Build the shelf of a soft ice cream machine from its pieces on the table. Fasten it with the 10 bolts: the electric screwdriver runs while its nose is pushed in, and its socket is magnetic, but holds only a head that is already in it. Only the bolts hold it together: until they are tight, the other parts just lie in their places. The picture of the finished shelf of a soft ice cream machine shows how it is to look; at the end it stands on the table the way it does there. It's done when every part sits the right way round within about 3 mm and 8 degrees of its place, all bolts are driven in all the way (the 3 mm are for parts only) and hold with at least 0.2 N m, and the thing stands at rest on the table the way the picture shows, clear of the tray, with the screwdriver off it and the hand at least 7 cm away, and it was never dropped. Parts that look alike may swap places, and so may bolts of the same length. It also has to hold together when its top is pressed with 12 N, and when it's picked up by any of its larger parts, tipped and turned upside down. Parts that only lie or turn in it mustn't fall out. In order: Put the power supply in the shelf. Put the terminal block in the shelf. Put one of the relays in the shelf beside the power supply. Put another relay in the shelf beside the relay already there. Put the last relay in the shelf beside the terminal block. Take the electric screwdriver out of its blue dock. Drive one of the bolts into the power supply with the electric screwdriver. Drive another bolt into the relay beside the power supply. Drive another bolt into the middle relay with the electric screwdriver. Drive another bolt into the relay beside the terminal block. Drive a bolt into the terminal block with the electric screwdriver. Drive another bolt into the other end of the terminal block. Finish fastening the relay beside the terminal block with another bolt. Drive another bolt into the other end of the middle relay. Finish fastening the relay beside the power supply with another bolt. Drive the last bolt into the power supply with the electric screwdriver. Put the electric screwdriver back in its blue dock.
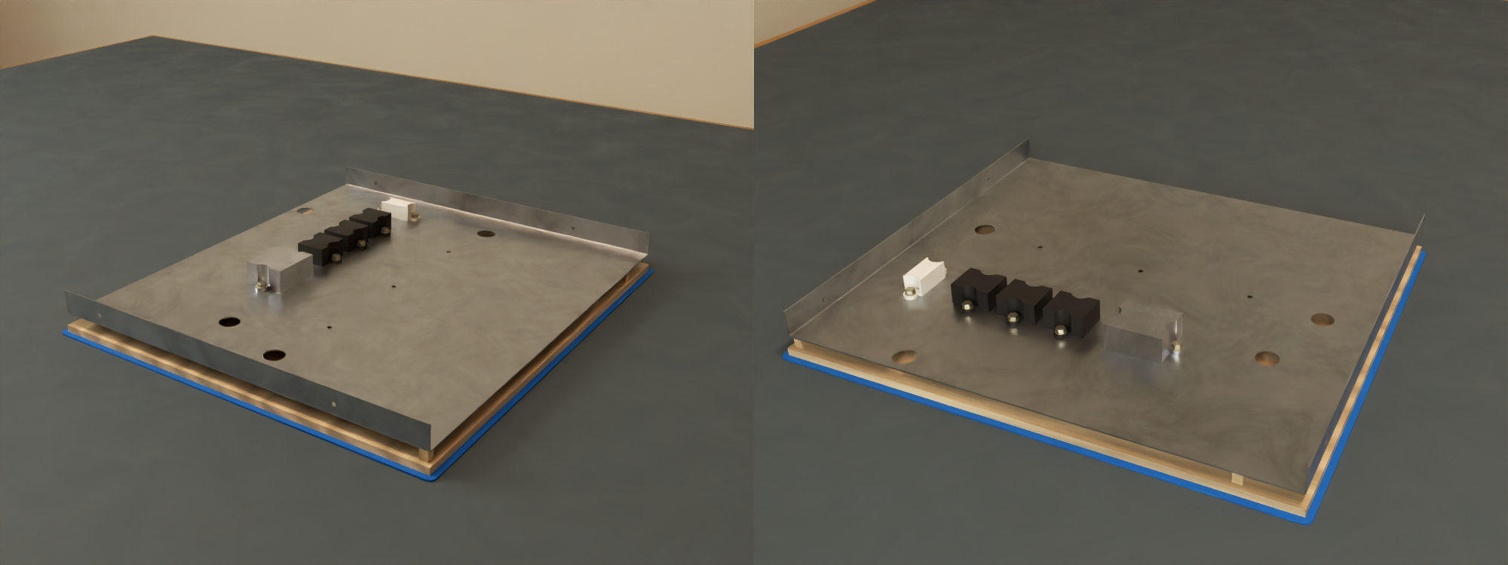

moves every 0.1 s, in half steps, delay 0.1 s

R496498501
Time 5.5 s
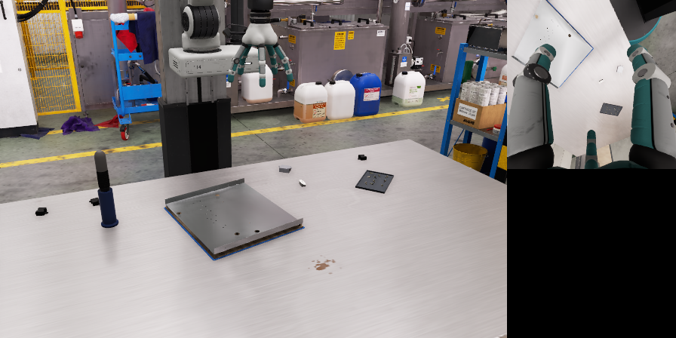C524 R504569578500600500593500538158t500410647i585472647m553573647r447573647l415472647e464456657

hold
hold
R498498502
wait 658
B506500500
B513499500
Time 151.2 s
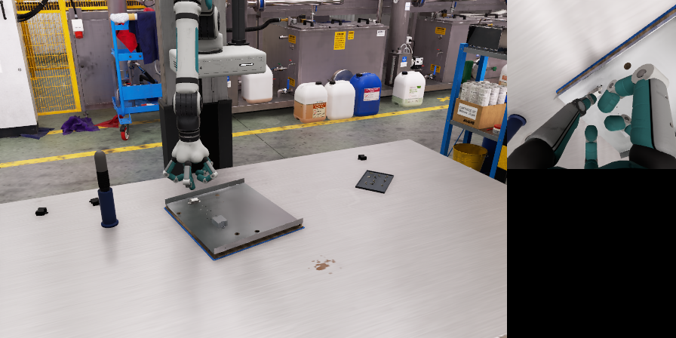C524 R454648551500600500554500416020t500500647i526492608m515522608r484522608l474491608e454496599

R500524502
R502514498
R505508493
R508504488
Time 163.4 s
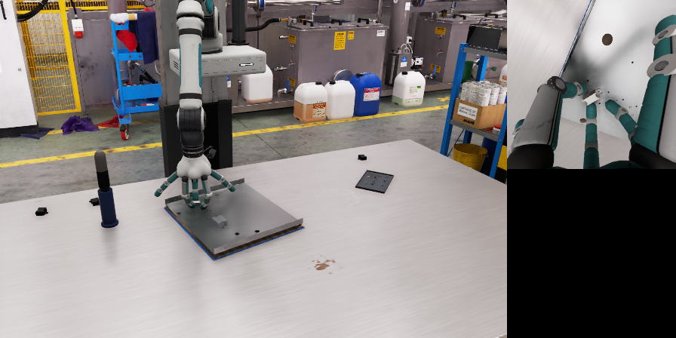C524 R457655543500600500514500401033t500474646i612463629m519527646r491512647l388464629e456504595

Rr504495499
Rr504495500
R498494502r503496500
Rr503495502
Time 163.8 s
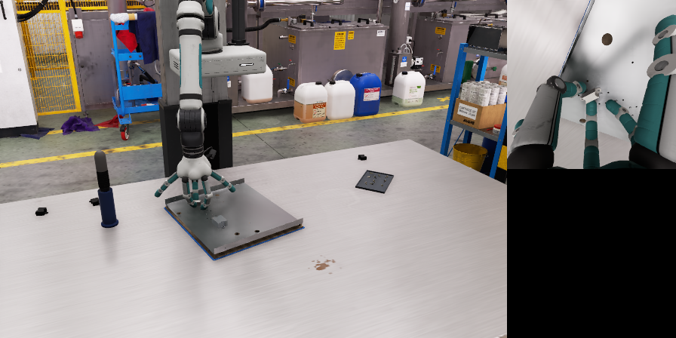C524 R457655543500600500514500401030t500472646i612463629m520527646r495507647l388464629e456505595

R498504502t500504499i500500501m498498500r503496500
Rt500510496i498501503m495494498r504494494l503501503
R501498504t500512495i494502505m494492497r505494492l505502504
Rt500506498m497496499r500498497l506502505
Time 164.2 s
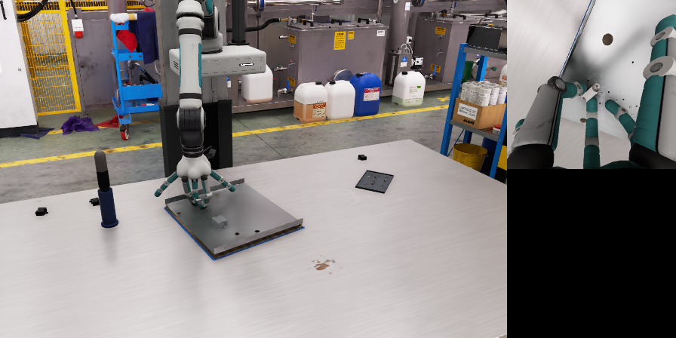C524 R457655543500600500514500401020t500477645i611464631m516523645r500503644l390464631e456504595

R500504500i496502504r500498499l505502504
Rm500499500r501494497l504501503
Rt500503499i502500499m499498499r503493496l504501503
Rt500504499i501500499l504501503
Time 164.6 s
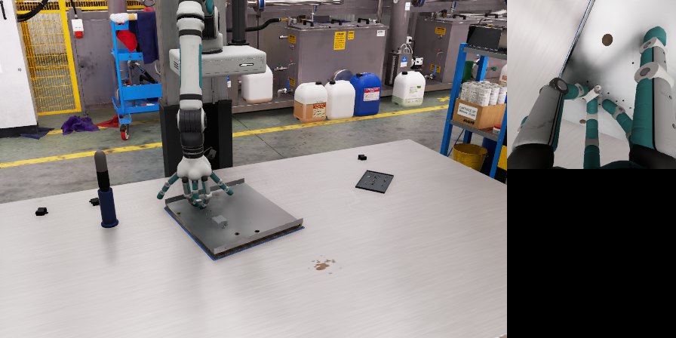C524 R457655543500600500514500401018t500478645i605466636m515521645r499503645l395466636e456505595

Rt500505498i499500500m498498499r504493496l504501503
Rt500506497i498500501m498497499l505501503
Rt500507497i495501503m498497499r505491496l505502503
Rt500508497i494502504m498497499r505490496l505502503
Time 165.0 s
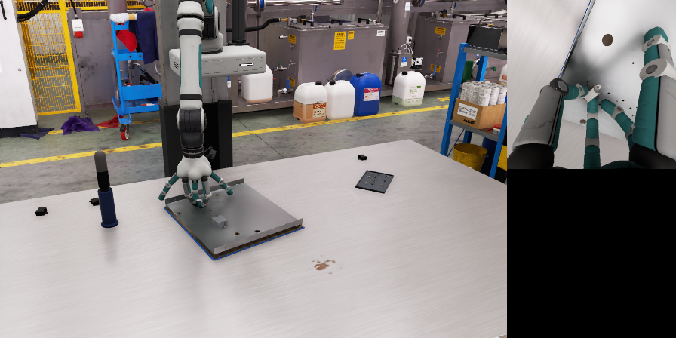C524 R457655543500600500514500401015t500479645i603466637m513518643r501503645l401468639e456505595

Rt500509497i494502504m498497499r505489495l504501503
Rt500510495i493502504r505488494l504501503
Rt500511495i493502504m498497499r506486494l505502503
Rt500512494i494502503r505486493l506502503
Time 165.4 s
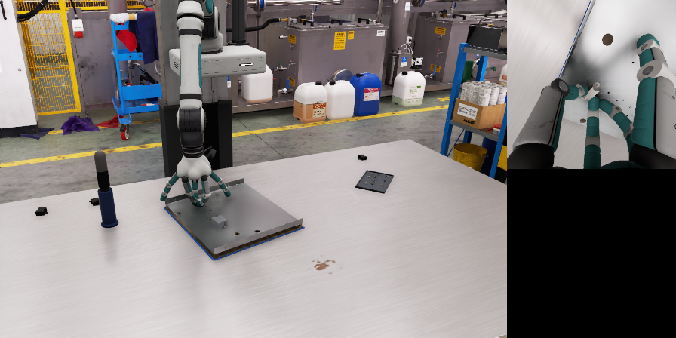C524 R457655543500600499514499401013t500479646i596469642m511515643r502502646l405469642e456504595

Ri495502503
hold
Rl503501502
Ri498501500r503486492
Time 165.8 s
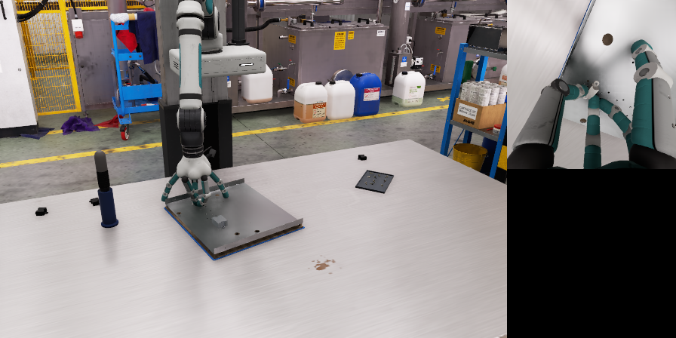C524 R457655543500600499514499401013t500478646i589471645m511515643r504502647l408469644e456504595

Ri499500500
Rr502485492
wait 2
Rr502484492
Rt500512495
hold
Rt500512495m498498499r502485492
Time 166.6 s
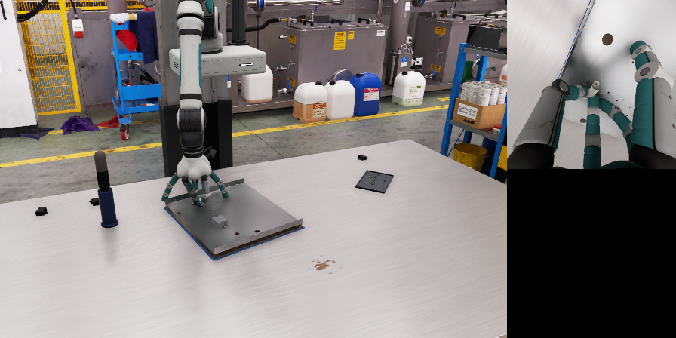C524 R457655543500600500514500401013t500480646i589471645m511514642r505499645l409470644e456504595

Rm498498499r500486493
Rt500513493r501491495
hold
Rt500513493
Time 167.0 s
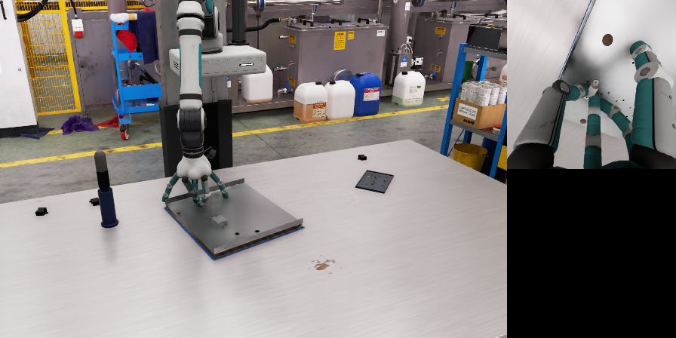C524 R457655543500600500514500401014t500481645i589471645m510514642r509499644l409470644e456505595

hold
hold
hold
hold
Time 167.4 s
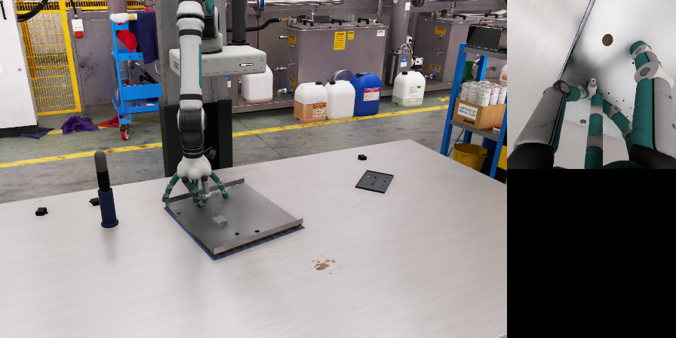C524 R457655543500600500514500401016t500482645i589471645m509514642r513498642l409470644e456505595

hold
hold
hold
hold
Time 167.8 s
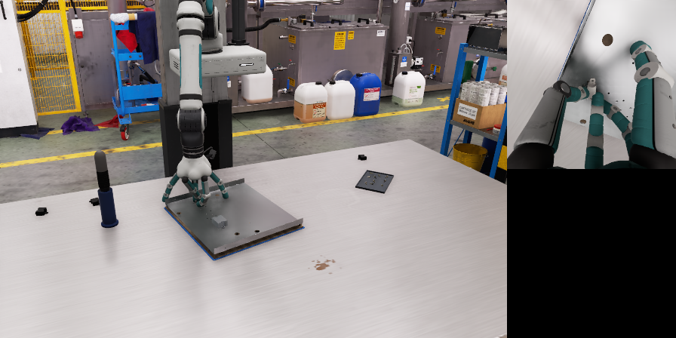C524 R457655543500600500514500401015t500483645i589471645m509513642r514498641l409470644e456505595

hold
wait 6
Rt500510495r498495499l501501500
Rt500507497i505499498m501500501r494499502l497500498
R498498500t500500499i513496492m503503503r485511506l490498494
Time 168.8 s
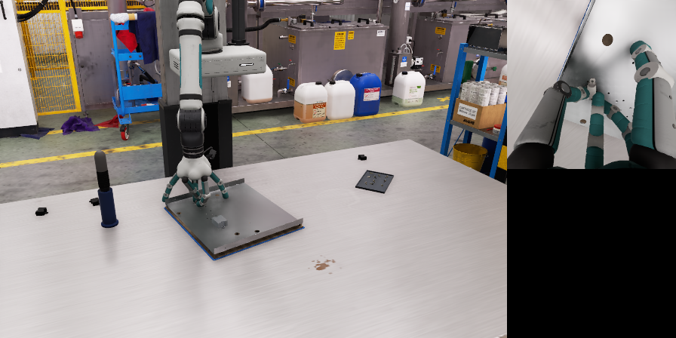C524 R457655543500600500514500401016t500484644i590471644m509513642r515498641l408469644e456505595

Rt500494502i517494489m504504504r477521506l482495488
Rt500494502i516495489m503503503r474520504l487496491
Rt500495502i513496490r480517503l489496492
Rm501500501r488508501l493498494
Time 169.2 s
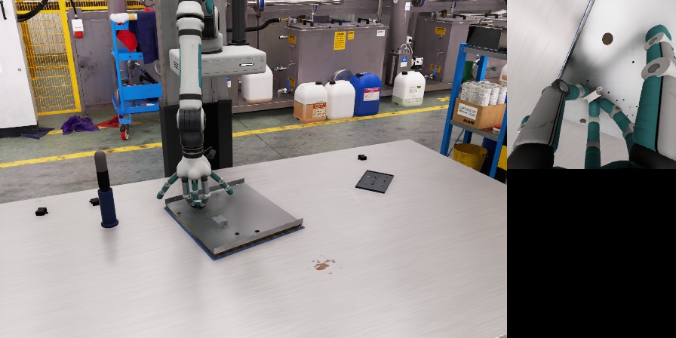C524 R457655543500600499514499401023t500479646i608465634m513518646r494514646l394465634e456505595

Rr495502501
Rt500497501
Rt500497501l496499496
R501498504m501501500l496499496
Rt500498501
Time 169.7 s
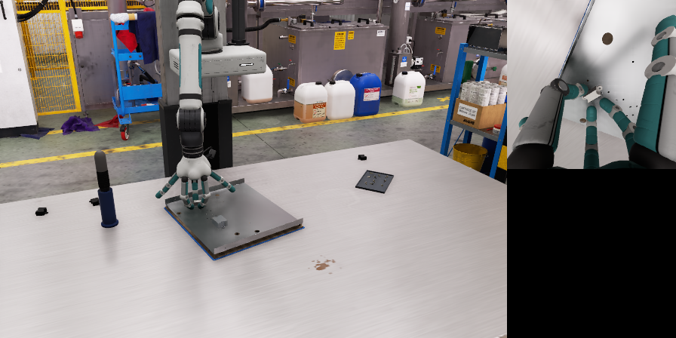C524 R457655543500600499514499401029t500477646i613463629m513518647r487519647l390465632e456504595

R501498504
R500496502
R500492502
R500482500
R500474500t500498501m500501500r499501500
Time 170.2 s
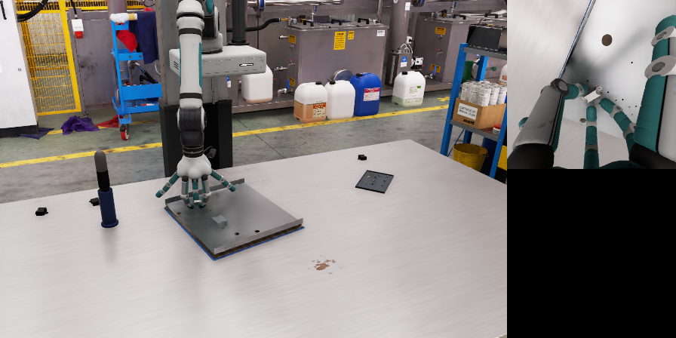C524 R457654543500600500514500401031t500476647i613463629m514519647r486519647l391465632e456503595

R495464497t500496500m503504500r497504500
R493458493t500493499m505507500r495507500
R490462492t500491499m506508500r494509500
R493474493m505507500r495507500
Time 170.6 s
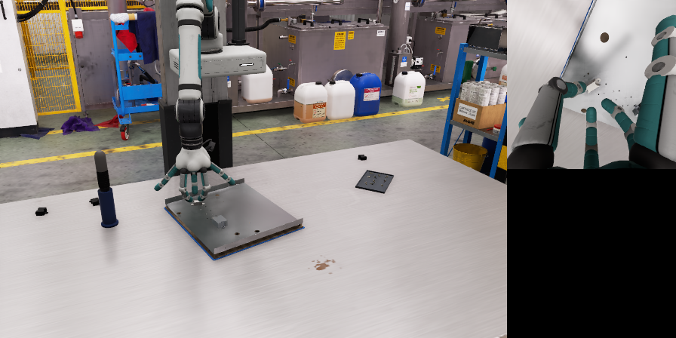C524 R457648542500600499514499401039t500472647i613463629m516522647r484522647l391465632e455499597

R495486497t500496500
hold
hold
R498498502
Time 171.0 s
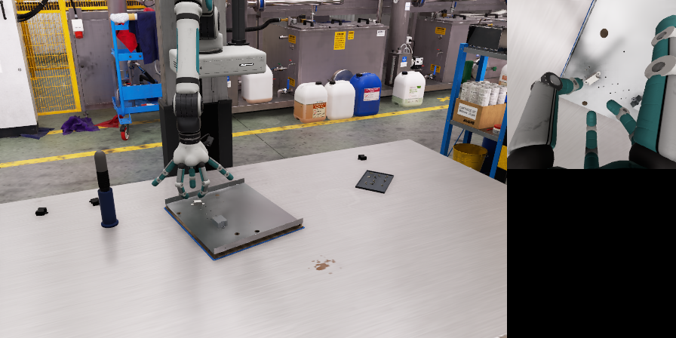C524 R456644541500600500514499401055t500465647i613463629m521529647r479529647l391465632e455497598

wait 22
R501502506
R506508511
R511520516
R513532518
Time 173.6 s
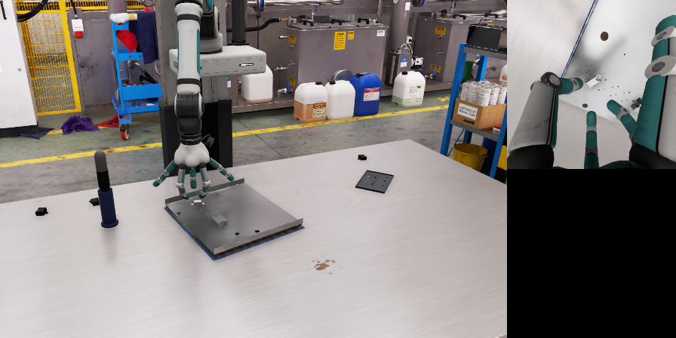C524 R457646543500600499514499401055t500465647i613463629m521529647r479529647l391465632e455498598

R509536515500498500500
R503532508
R501524504
R500518502
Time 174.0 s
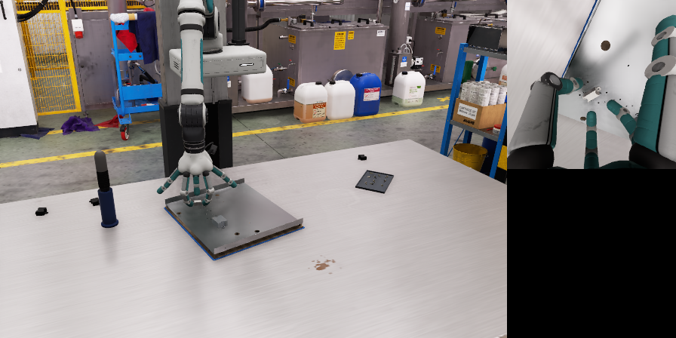C524 R458654545500600500515500401055t500465647i613463629m521529647r479529647l391465632e456502596

R500510502
R498506502
hold
hold
hold
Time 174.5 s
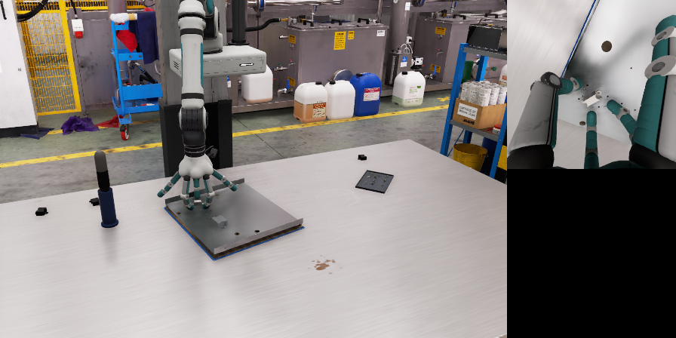C524 R458655545500600500515500401054t500465647i613463629m521529647r479529647l391465632e456504595

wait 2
Rt500501500m499499500r501498500
Rt500505500m497496500r503496500
hold
Rt500505500m497496500r503496500
Rt500505500m497496500r503496500
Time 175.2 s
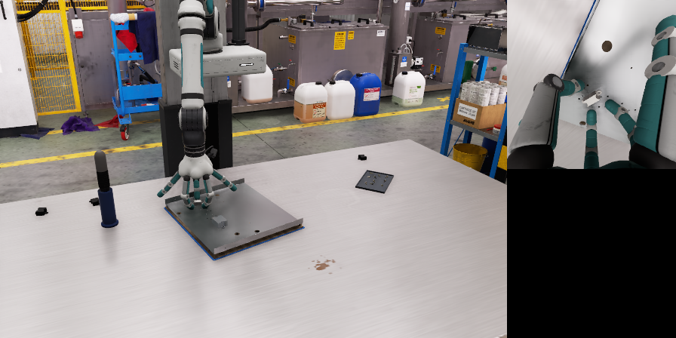C524 R458655545500600500515500401045t500470646i613463629m518525647r482525647l391465632e456504595

Rt500505500m497496500r503496500
Rt500505500m497496500r503496500
Rt500505500m497496500r503496500
Rt500505500m497496500r503496500
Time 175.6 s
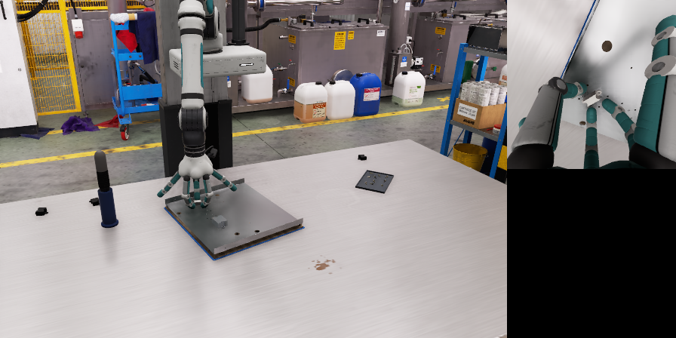C524 R458655545500600500515500401035t500475646i613463629m515521647r485521647l391465632e456504595

Rt500505500m497496500r503496500
R498500500t500499500m497496500r503496500
Rt500498500m497496500r503496500
Rm497496500r503495500
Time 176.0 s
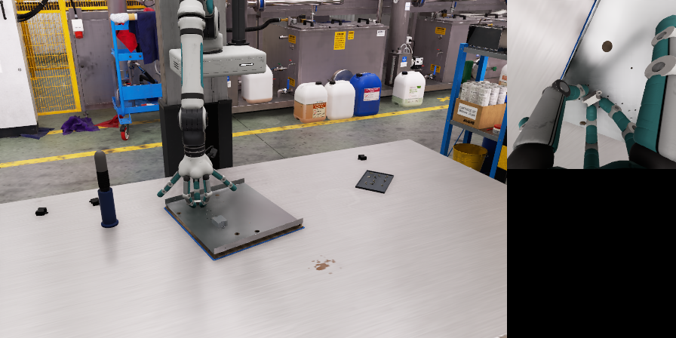C524 R458655545500600500515500401026t500478646i613463629m512517647r488516647l391465632e456504595

Rm497496500r503496500
Rm500499500r503495500
Rr503495499
Rr504495499
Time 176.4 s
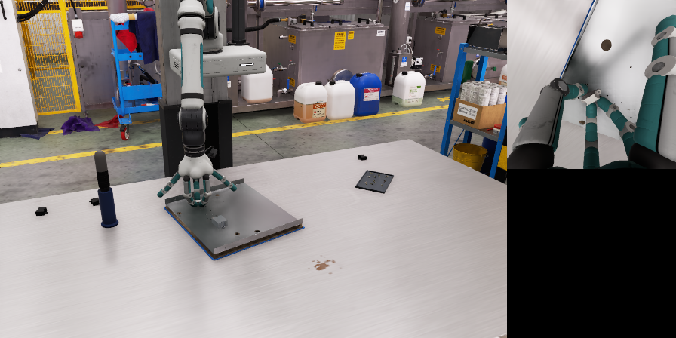C524 R458655544500600499515499401021t500477646i613463629m511514647r492511647l391465632e456504595

Rr503496499
Rt500502499m498497498r501499499
Rt500507497i496501504m495494496r503495496l499499499
Rt500512494i494502505m492490494r505492494l502500502
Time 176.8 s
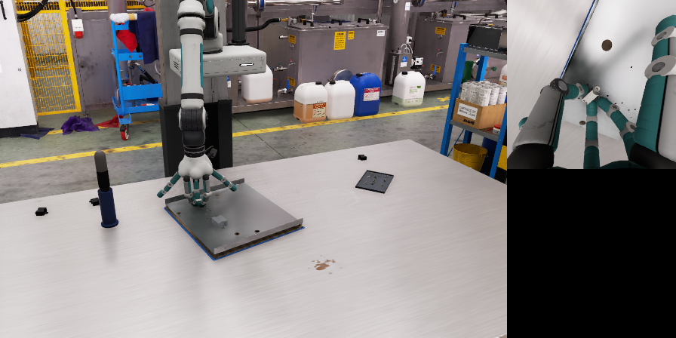C524 R458655545500600499515499401017t500477646i612464629m511514647r495508645l391465633e456504595

Rt500513493i494502505m491489493r505492494l505501504
Ri494502505l506502505
Ri494502505l506502505
Ri494502505
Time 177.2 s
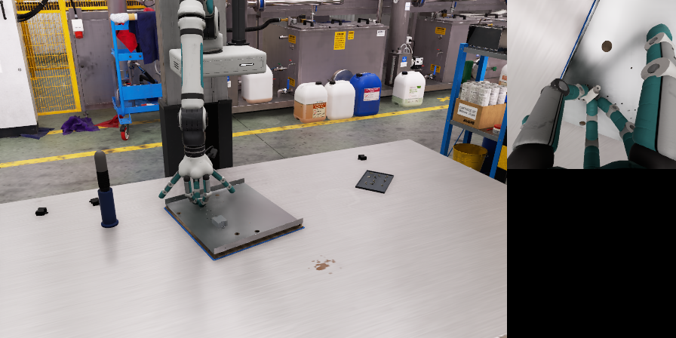C524 R458655545500600499515499401013t500478646i606466635m510515647r498504642l396466637e456504595

Ri494502504l503501502
Ri494502504
Rl501501501
Ri495501503l503501502
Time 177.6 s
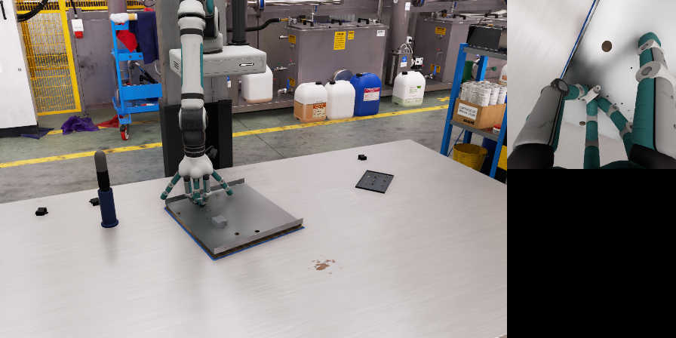C524 R458655545500600499515499401013t500478646i598468641m510515647r498504642l400467639e456504595

Ri496501502
Rl501500501
Ri498501501l501500500
Ri497501501
hold
Ri497501501l504501502
Ri498501501l505502503
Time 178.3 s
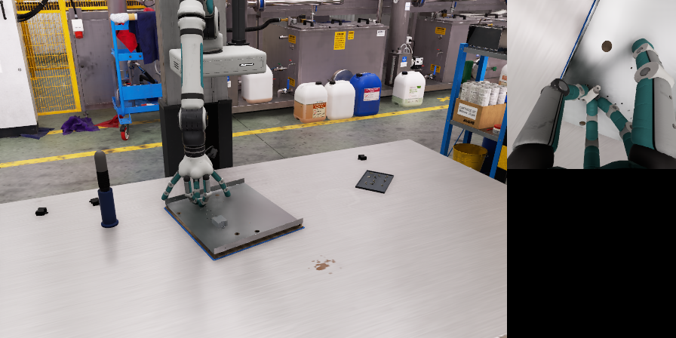C524 R458655545500600499515499401013t500478646i591470644m510515647r498504642l403468641e456504595

hold
Rl503501502
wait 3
Rl500500499
hold
hold
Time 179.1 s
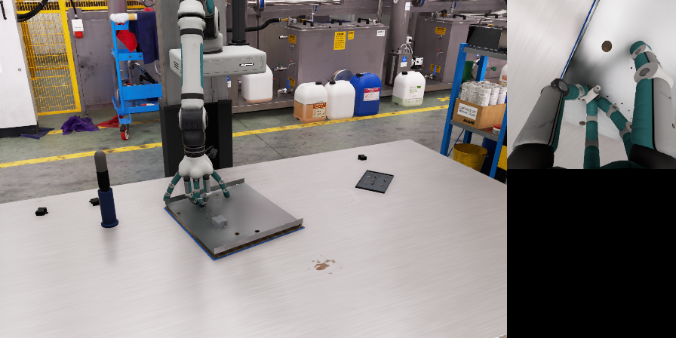C524 R458655545500600499515499401013t500478646i589471645m510515647r498504642l408470644e456504595

Rl502501501
hold
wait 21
R498494500
R498488502
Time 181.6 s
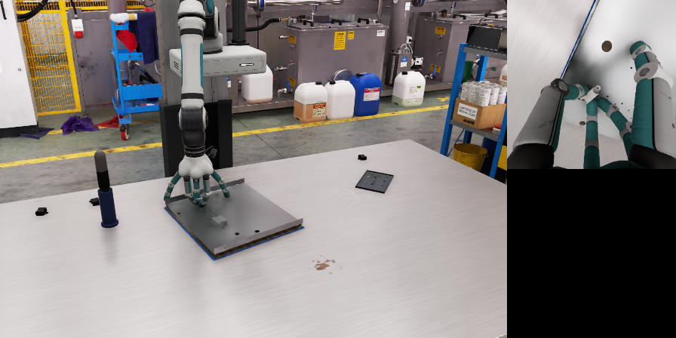C524 R458655545500600499515499401013t500478646i589471645m510515647r498504642l409470644e456504595

R500478502m492488492
R499466504500494500500t500508496
R497458505502484500500
R495464507504472499500
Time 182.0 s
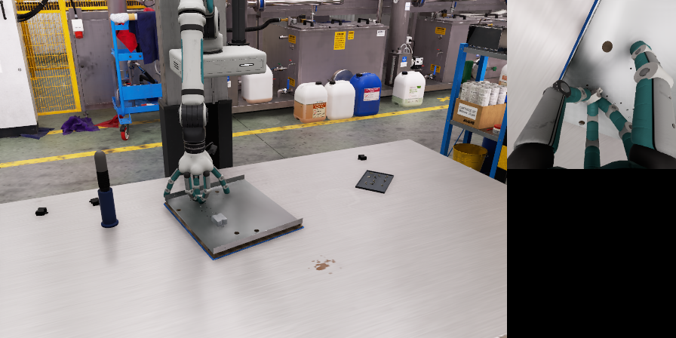C524 R458651545500600500518500402010t500485642i589471645m509515648r498506643l409469644e456501596

R492480510506462499500
R490494510506460499500
R492508510506470499500
R495518507504482499500t500505498r504497498
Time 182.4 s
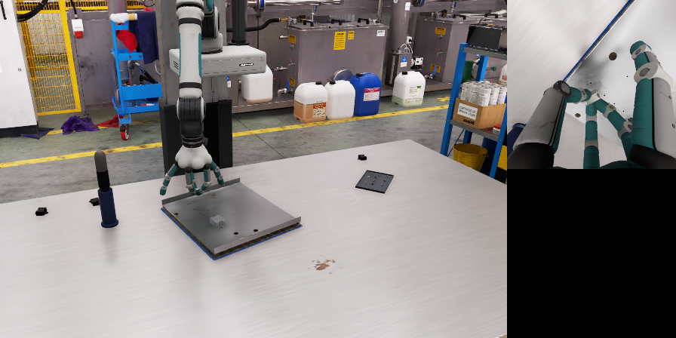C524 R457648547499600504542504409004t500486642i589471645m506509643r497503642l410470645e456498598

R498514502m496494497
R498508502
Rt500506497r504497497l501500500
Rm495493496r505497497
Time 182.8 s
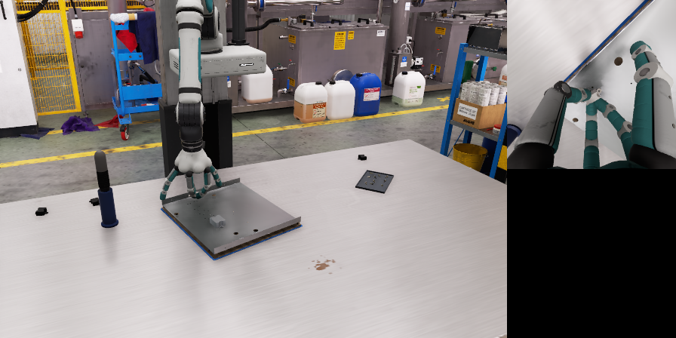C524 R456651547499600505547505412003t500486643i589471645m506509644r498504643l410471645e455501596

hold
Rt500506497
Rm495493495
Rt500507497r506497497
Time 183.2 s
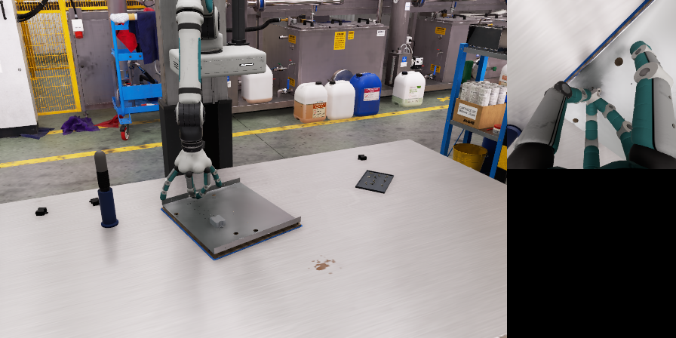C524 R456651547499600505546505412003t500486643i589471645m506509645r498504643l411471645e455501596

hold
Rr506496496
Rt500507496m495492495r507496496
hold
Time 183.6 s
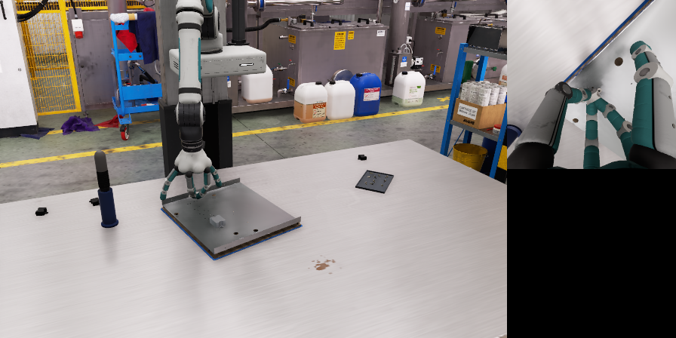C524 R456651547499600505546505412003t500486643i589471645m506509645r498504643l411471645e455501596

Rm494492495
Rt499508496
hold
hold
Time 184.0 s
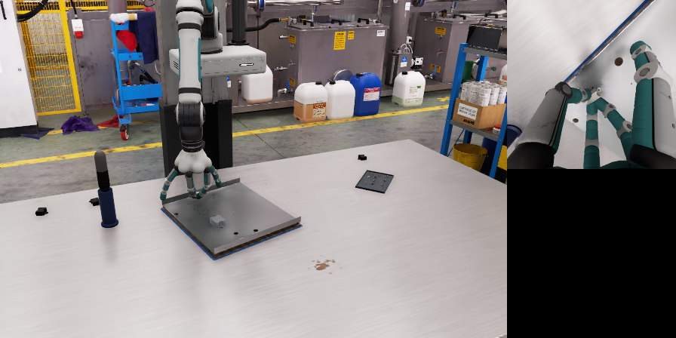C524 R456651547499600505546505412003t500487643i589471645m507509645r498504644l411471645e455501596

Rt499508495r507495495
Rt499508495m493491494
Rt499508495
Rt499508496
Rt499508496
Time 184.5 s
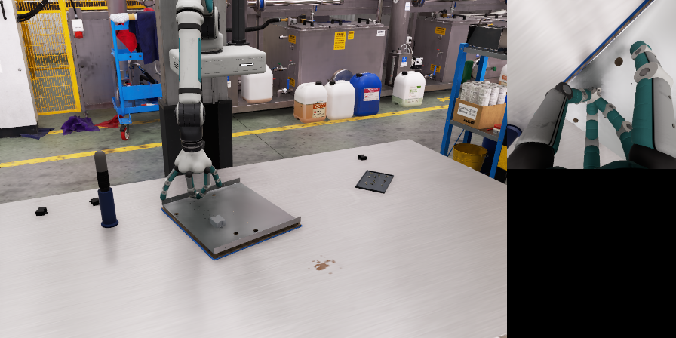C524 R456651547499600505546505412003t500487643i589471645m507509645r498504644l411471645e455501596

Rt499508496
Rt499508495r508495495
Rt499508495
Rt499508495
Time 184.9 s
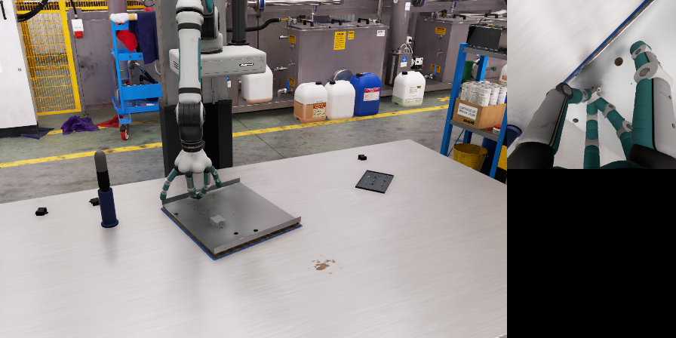C524 R456651547499600505546505412003t500487644i589471645m507509646r499504644l411471645e455501596

Rt499508495
Rt499508495
Rt499508495
Rt499508495
